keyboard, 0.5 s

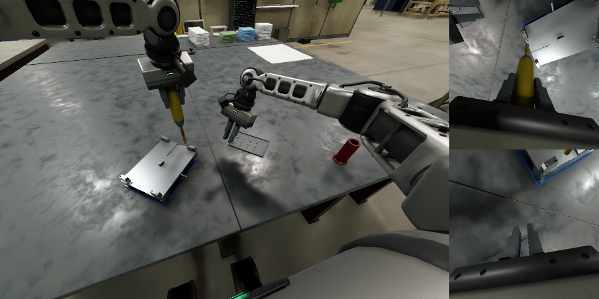R 15 389 424, -33 92 -22, -73 -10 68, 14. L -143 230 404, -14 96 26, -88 0 -47, 34. Base. Head -18 47. Camera 458, 0 73 68, 100 0 0

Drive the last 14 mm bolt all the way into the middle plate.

R> d27 f25 w50 i13 q13 l15 x5 L> x34
